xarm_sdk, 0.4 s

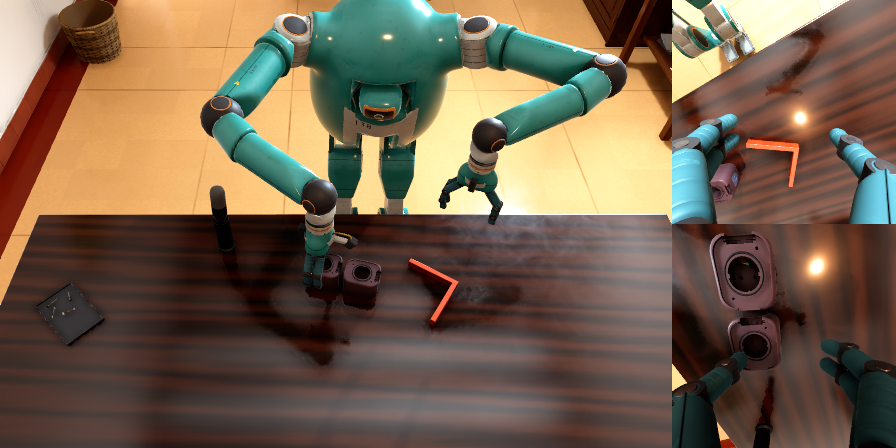R 573 -151 867, 1 -1 -100, 97 -26 1, 80, tips 0 -49 146, 12 48 146, -12 48 147. L 435 201 913, 0 0 -100, 49 87 0, 101, tips 0 60 146, 12 -59 147, -12 -59 147. Base. Camera 1326 -116 1935, -64 0 -77, -1 100 1
right.set_servo_cartesian([572.7, -151.0, 866.5, 179.5, 0.2, 75.1])
right.set_gripper_position(539)
right.move_thumb(0.0, -49.2, 145.6)
right.move_index(11.5, 47.9, 146.3)
right.move_middle(-11.5, 47.9, 146.6)
left.set_servo_cartesian([435.4, 201.2, 913.3, 179.9, 0.0, 151.0])
left.set_gripper_position(682)
left.move_thumb(0.0, 59.7, 145.6)
left.move_index(11.5, -58.6, 146.8)
left.move_middle(-11.5, -58.6, 146.9)
base.move(0.0, 0.0, 0.0)

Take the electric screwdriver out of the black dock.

right.set_servo_cartesian([573.0, -151.1, 866.2, 179.5, 0.2, 75.1])
right.set_gripper_position(544)
right.move_thumb(0.0, -49.0, 145.5)
left.set_servo_cartesian([435.8, 201.1, 913.1, 180.0, -0.1, 150.9])
left.set_gripper_position(684)
left.move_thumb(0.0, 59.8, 145.6)
left.move_index(11.5, -58.8, 146.8)
left.move_middle(-11.5, -58.4, 146.9)
base.move(11.6, -62.5, -0.1)
